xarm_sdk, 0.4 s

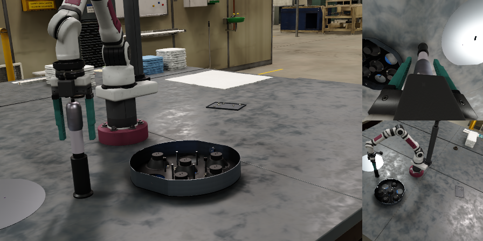R 302 -318 152, 0 0 -100, -73 -68 0, 60. Camera 1169 -741 435, -73 63 -27, 66 75 -5
arm.set_servo_cartesian([302.5, -318.0, 152.4, 179.9, -0.1, -47.1])
arm.set_gripper_position(640)

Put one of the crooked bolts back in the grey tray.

arm.set_servo_cartesian([277.4, -289.2, 153.8, 179.9, 0.0, -46.8])
